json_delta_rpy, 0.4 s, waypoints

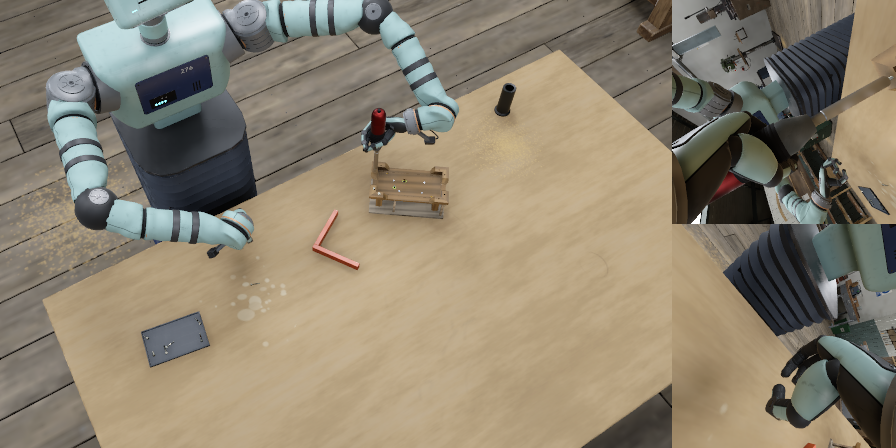R 437 5 83, 10 25 -96, -97 24 -4, 5, tips 14 27 90, 15 52 92, 5 36 62. L 444 347 214, 23 -89 -38, 97 26 -3, 0, tips 12 -34 102, 17 -39 103, 4 -34 101. Base. Camera 1260 -231 1492, -44 27 -86, 51 86 0

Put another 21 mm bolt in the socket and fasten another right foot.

{"right": {"position": {"x": -0.2, "y": 0.0, "z": 0.1}, "thumb": {"thumb_x": -0.1, "thumb_y": 0.1, "thumb_z": 0.0}, "index": {"index_x": -0.1, "index_y": -0.2, "index_z": -0.5}, "middle": {"middle_x": 0.0, "middle_y": 0.5, "middle_z": -0.3}}, "left": {"position": {"x": -1.2, "y": -0.2, "z": -4.4}, "rotation": {"roll": 0.3, "pitch": 0.0, "yaw": 0.0}, "thumb": {"thumb_x": 4.7, "thumb_y": -21.1, "thumb_z": -9.2}, "index": {"index_x": -2.0, "index_y": 21.6, "index_z": -14.0}, "middle": {"middle_x": 0.8, "middle_y": 2.3, "middle_z": -1.6}}, "base": {"forward": 0.0, "left": -0.1, "turn_left": 0.0}}
